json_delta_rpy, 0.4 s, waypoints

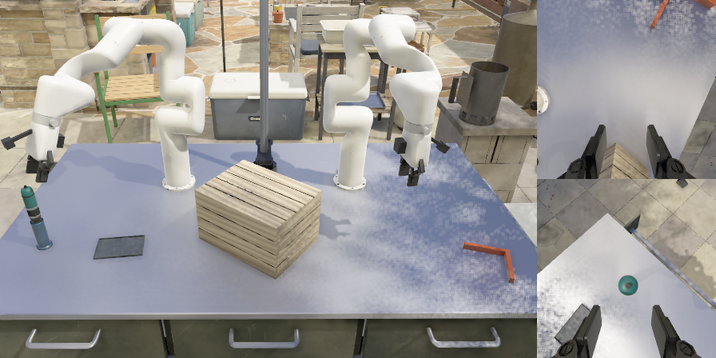R 400 -669 259, 29 -29 -91, -71 -71 0, 62. L 401 431 249, 0 0 -100, 98 17 0, 50. Camera 1581 5 976, -85 1 -53, 1 100 0

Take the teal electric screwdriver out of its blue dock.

{"right": {"position": {"x": 5.8, "y": -9.6, "z": -10.5}, "rotation": {"roll": -0.8, "pitch": -0.6, "yaw": -0.1}}, "left": {"position": {"x": 0.0, "y": -0.1, "z": 0.0}}}
